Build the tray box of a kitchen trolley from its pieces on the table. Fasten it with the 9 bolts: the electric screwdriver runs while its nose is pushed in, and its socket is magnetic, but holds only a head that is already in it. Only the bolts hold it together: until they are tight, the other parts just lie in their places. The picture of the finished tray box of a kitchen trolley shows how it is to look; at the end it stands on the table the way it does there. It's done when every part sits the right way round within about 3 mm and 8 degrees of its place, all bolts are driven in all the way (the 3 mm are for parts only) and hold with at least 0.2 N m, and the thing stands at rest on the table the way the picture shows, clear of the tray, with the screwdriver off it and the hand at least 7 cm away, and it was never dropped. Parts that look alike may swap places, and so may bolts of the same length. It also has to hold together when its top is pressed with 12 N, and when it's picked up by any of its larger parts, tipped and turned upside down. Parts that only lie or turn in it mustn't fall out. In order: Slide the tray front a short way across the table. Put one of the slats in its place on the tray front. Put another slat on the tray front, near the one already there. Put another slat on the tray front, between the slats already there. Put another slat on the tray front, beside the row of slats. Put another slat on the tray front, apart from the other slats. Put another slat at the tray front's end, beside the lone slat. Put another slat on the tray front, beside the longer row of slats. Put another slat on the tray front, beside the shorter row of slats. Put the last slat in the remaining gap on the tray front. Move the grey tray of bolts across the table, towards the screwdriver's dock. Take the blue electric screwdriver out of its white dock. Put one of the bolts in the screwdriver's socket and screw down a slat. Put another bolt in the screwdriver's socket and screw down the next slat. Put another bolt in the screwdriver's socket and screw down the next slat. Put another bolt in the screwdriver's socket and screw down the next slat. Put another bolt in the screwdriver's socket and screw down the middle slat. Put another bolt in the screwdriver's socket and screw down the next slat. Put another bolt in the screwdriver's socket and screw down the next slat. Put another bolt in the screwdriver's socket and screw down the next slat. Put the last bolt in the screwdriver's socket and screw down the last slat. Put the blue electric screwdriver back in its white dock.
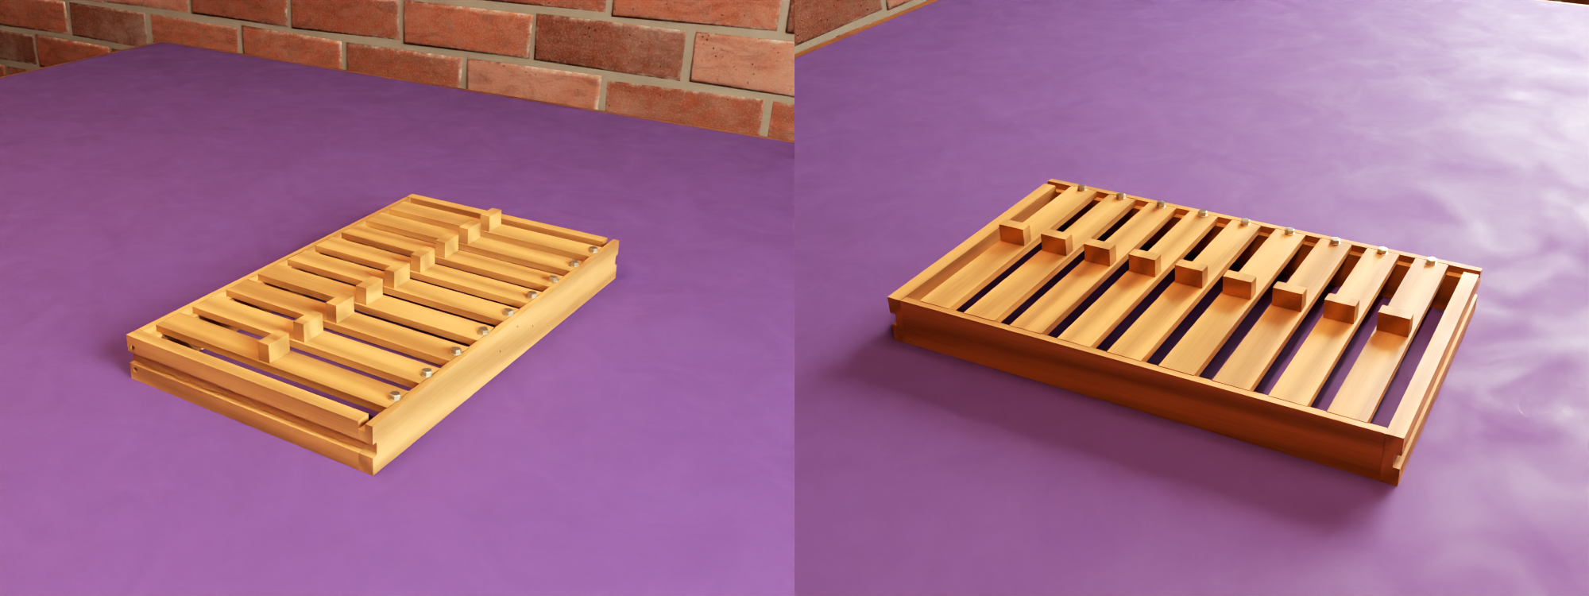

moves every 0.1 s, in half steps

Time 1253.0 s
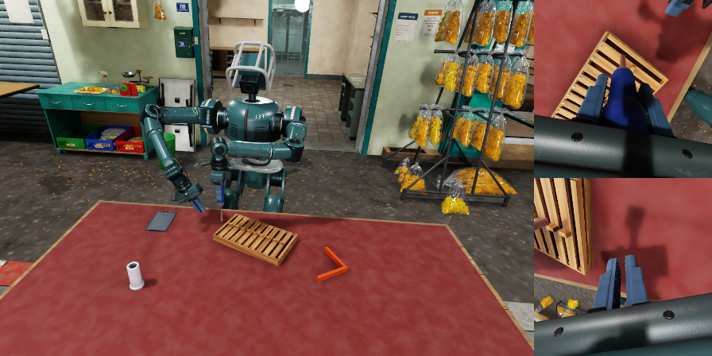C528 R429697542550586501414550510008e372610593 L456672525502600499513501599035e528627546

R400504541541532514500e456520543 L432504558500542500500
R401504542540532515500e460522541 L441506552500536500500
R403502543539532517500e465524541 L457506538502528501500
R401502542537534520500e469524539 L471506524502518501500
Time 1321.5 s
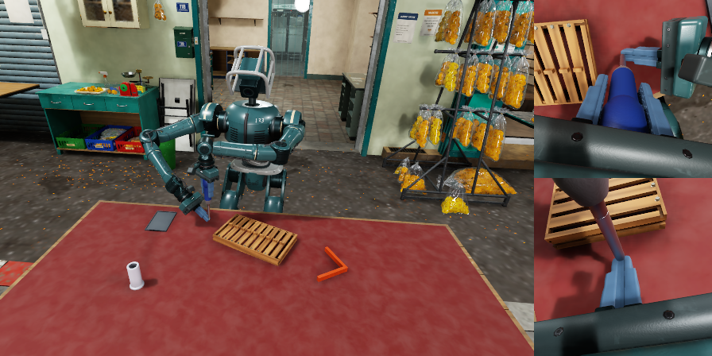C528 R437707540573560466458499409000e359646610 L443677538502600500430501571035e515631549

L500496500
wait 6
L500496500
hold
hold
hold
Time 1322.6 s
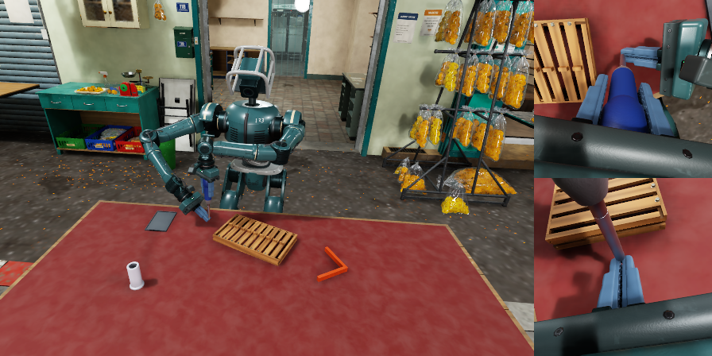C528 R437707540573559466458499409002e359646610 L443677538501600500429501571035e515631549

hold
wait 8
R500502500502500501514
R500502500502500501508 L500498500
L502502501
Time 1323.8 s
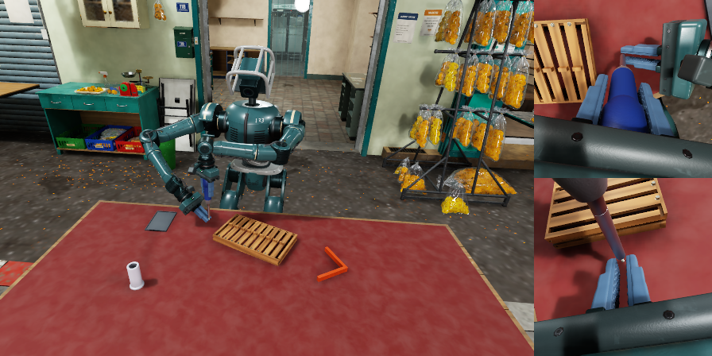C528 R437707540573560466458500409010e359646610 L443676538501600500429501571035e515631549

hold
hold
L500492500
L500486500
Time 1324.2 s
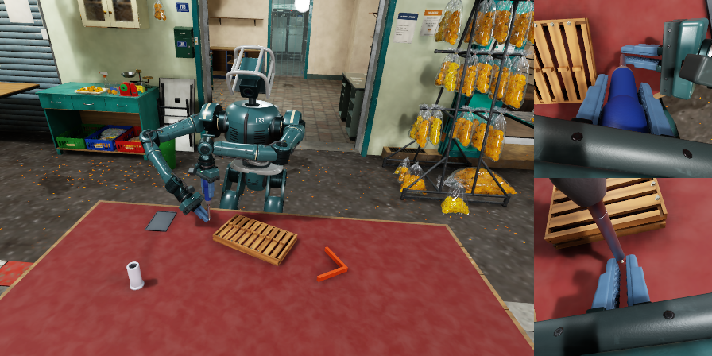C528 R437707540573560466458500409010e359646610 L443677538501600500429501570035e515631549

L500480500
L503478499
L510482492
R503498499500500500491 L522490481
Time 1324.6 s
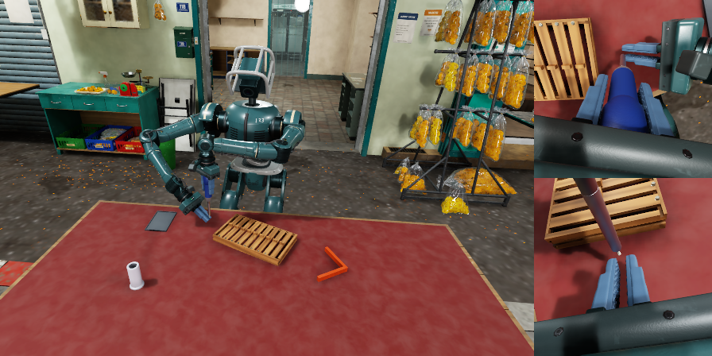C528 R437707540573560466458500409010e359646610 L444673537501600500429501571035e516629549

R509492497 L541492468
R523484491 L556492456
R543478483500504500500 L570494446
R564478473 L577496441
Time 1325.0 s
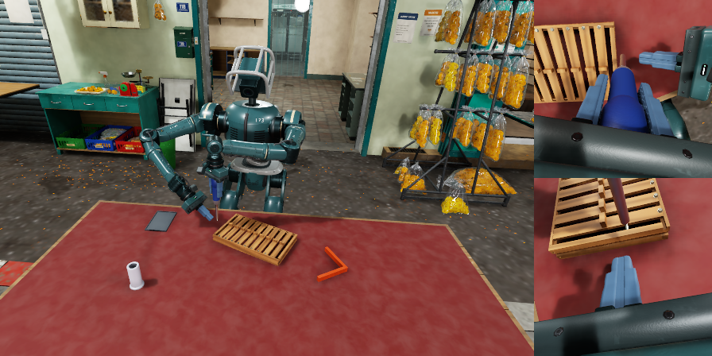C528 R442704538572560466457500410000e361643606 L455672528501600500429501571035e526629546

R580482467499506502500 L581498441
R590488464499506502500 L583498443
R592492461500506500500 L581498441
R590496460500508500500 L579498438
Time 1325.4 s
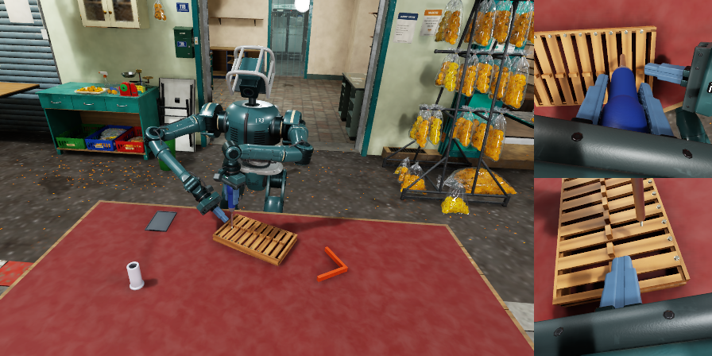C528 R461702530571560463454499411000e374635589 L473672515501600500429500571035e539629546

R593498459500508500500 L578500439
R595496460499506502500 L579500438
R592496461501506503500 L578500439
R590496460502508501500 L578498439
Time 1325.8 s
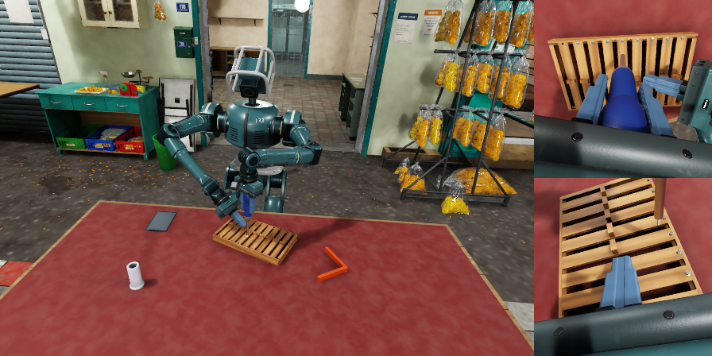C528 R481701522568561459450499414000e397625575 L490672502501600501429500571035e547629546

R594498462500508500500 L580496439
R594496462500506500500 L578498442
R589498461500506500500 L569506448
R582502464500506500500 L558512455
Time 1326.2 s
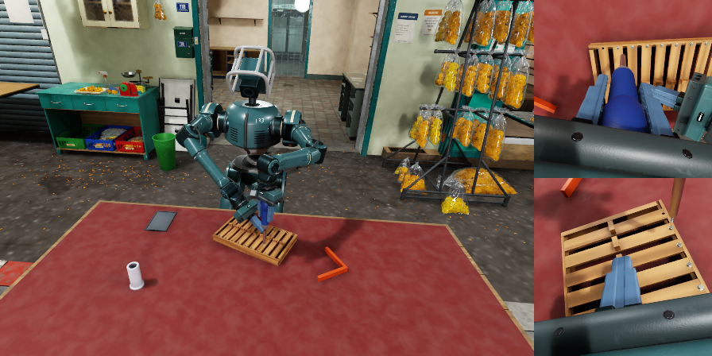C528 R501700513566561457445500416000e419625570 L506673490501600501429500571035e551629547

R565506472499506502500 L541518468
R547508481 L527520482
R524512490500502500500 L512518493
R508512496 L502510497
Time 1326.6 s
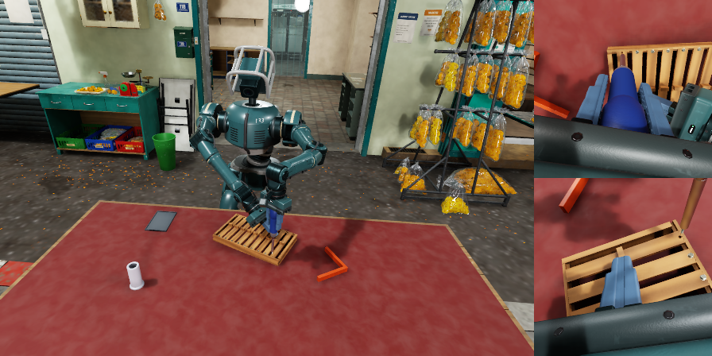C528 R512702509565561455443499418000e431629570 L513677485501600500429500571035e552630547

L498504499
hold
hold
hold
hold
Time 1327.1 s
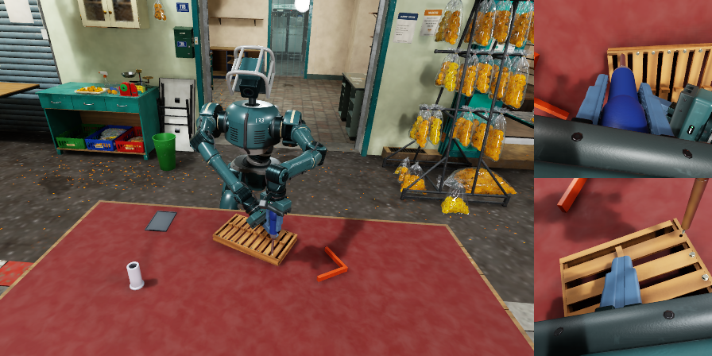C528 R512703509565561455443499418000e431629570 L513678485501600500429501571035e551630547

hold
hold
hold
hold
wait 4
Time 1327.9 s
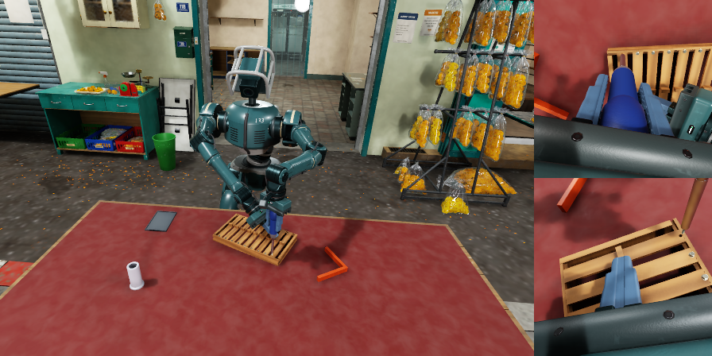C528 R512703509565561455443499418000e431629570 L513678485501600500429501571035e551630547

hold
hold
hold
hold
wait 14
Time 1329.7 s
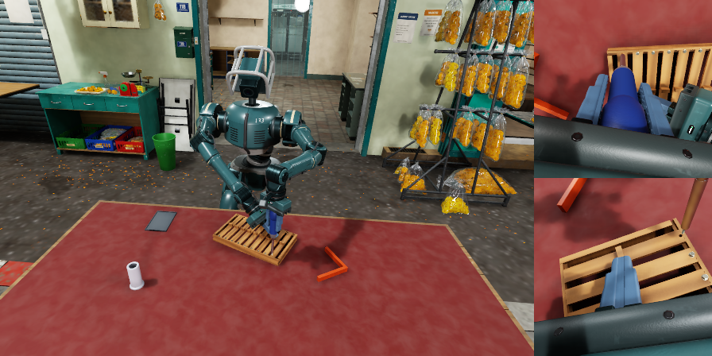C528 R512703509565561455443499418000e431629570 L513678485501600500429501571035e551630547

hold
hold
hold
hold
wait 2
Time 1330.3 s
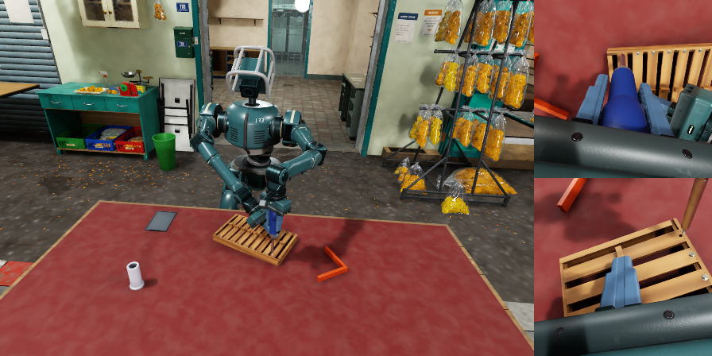C528 R512703509565561455443499418000e431629570 L513678485501600500429501571035e551630547

L502502501
L502506501
L502506501
L500504500
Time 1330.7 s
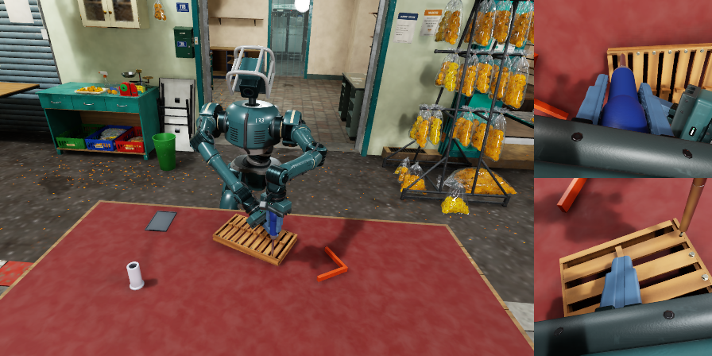C528 R512703509565561455443499418000e431629570 L513679485501600500429501571035e552631547

L500502500
L500502500
hold
L500500500
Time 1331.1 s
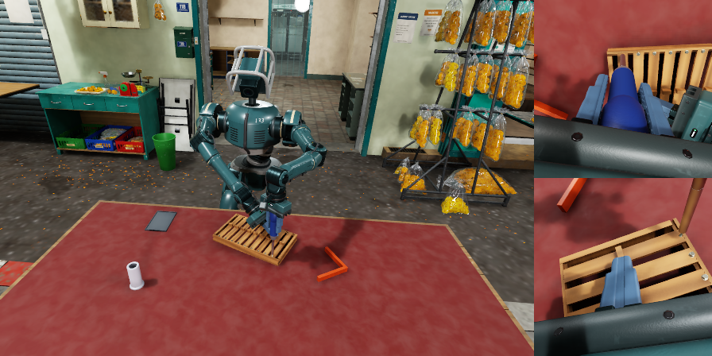C528 R512703509565561455443499418000e431629570 L513680485501600500429501571035e552631547

L500500500
L500502500
L500502500
L500502500
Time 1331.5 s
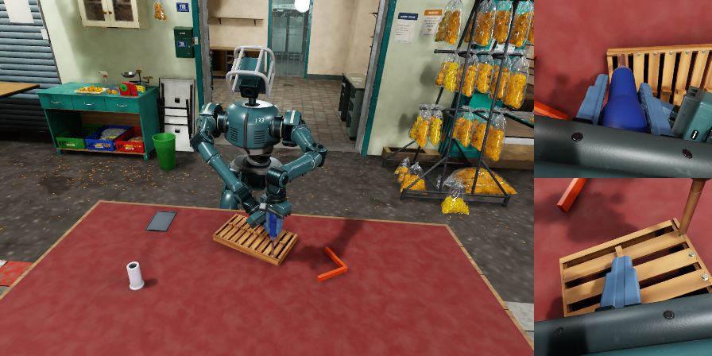C528 R512703509565561455443499418000e431629570 L513681485501600500429501571035e552632547

L500502500
L500502500
L501502503
hold
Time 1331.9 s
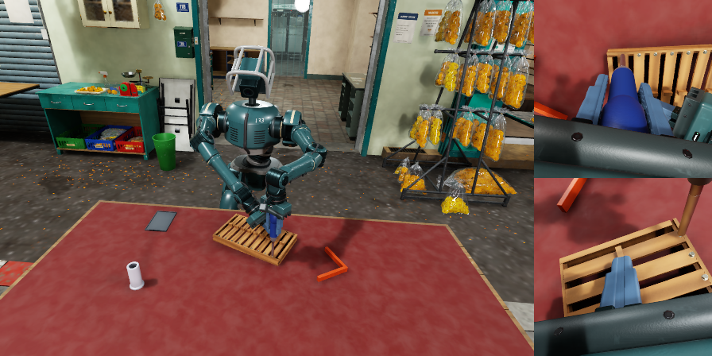C528 R512703509565561455443499418000e431629570 L513681485501600500429501571035e552632547

L500502500
L500502500
hold
L500498500
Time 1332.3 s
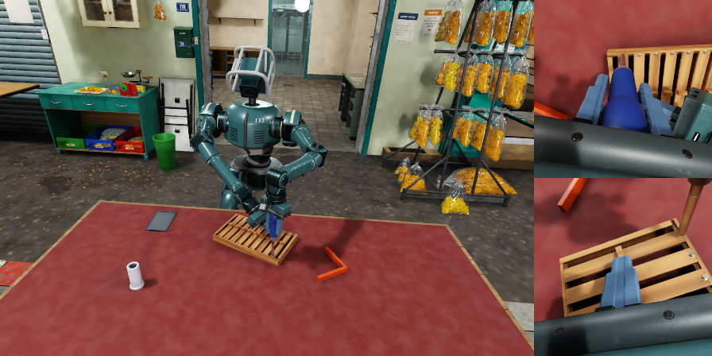C528 R512703509565561454443499418000e431629570 L513681485501600500429501571035e552632547

hold
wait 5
L503500499
L506502499
L503502499
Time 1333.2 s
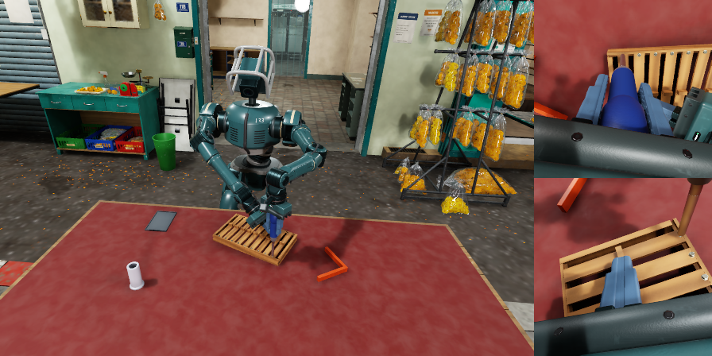C528 R512703509565561454443499418000e431629570 L513681485501600500429500571035e552632547

L497502501
L493502503
L492504504
L494504501502502501500
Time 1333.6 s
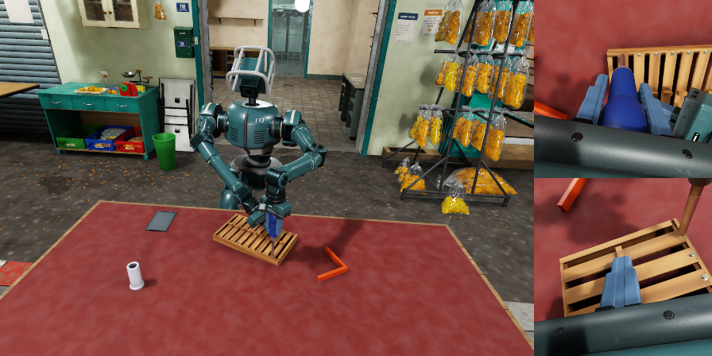C528 R512703509565561454443499418000e431629570 L513681485502600500429502570035e552632547

L499504497
L503502495
L507502497
L504502501
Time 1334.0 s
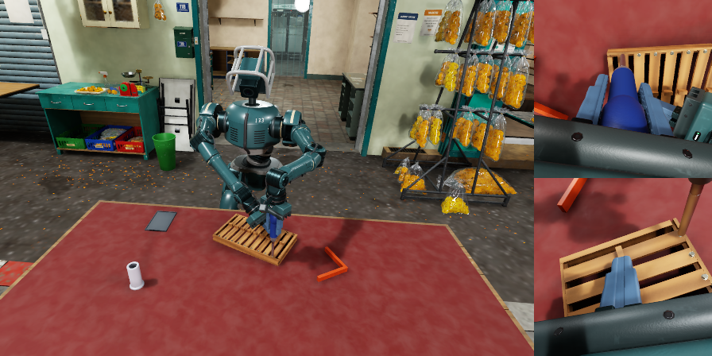C528 R512703509565561454443499418000e431630570 L513681484501600501430500571035e551632547

L502502504
L498502506
L495502507
L498502503
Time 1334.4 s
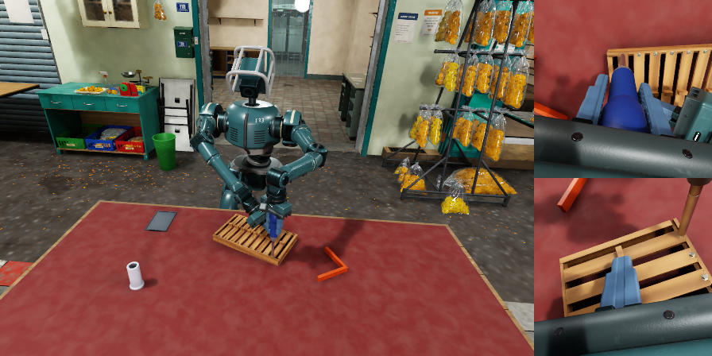C528 R512703509565561455443499418000e431629570 L513681485501600499429501571035e553632547

L501502498
hold
hold
hold
hold
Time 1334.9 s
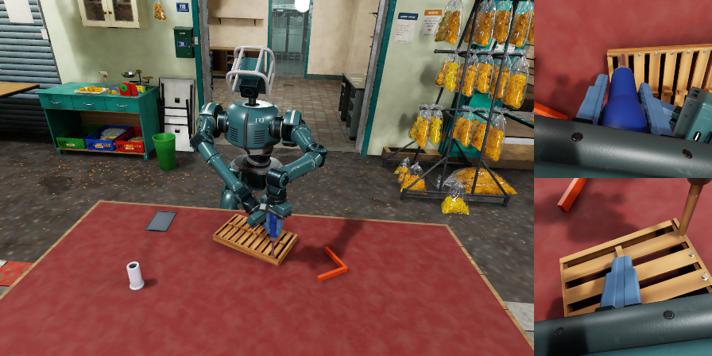C528 R512703509565561454443499418000e431629570 L513681485501600500430501571035e552632547

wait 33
L500508500
L500512500
L500512500
L502512501
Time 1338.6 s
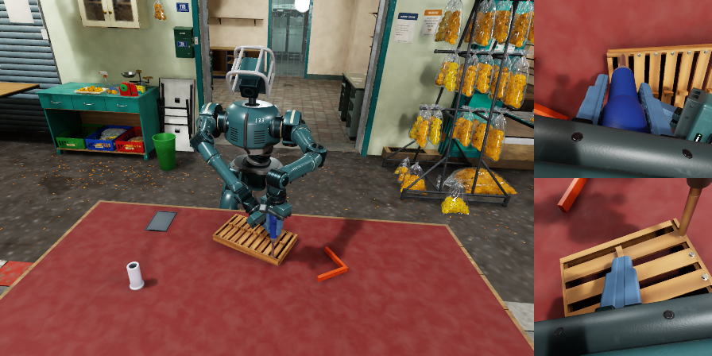C528 R512703509565561454443499418000e431629570 L513682485501600500430501571035e552633547

L502514501
L502514501
L500514500
hold
